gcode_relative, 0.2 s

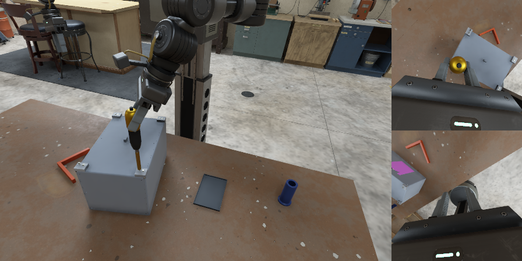R 470 -333 358, 11 21 -97, -19 -96 -23, 39. L 728 315 367, 32 -36 -88, -74 -67 0, 34. Base. Camera 1058 660 678, -72 -38 -58, -50 87 5

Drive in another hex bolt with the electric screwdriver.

T2 G91 G1 X-0.2 Y-0.1 Z-4.1 A0.0 B0.0 C0.0 S0.0
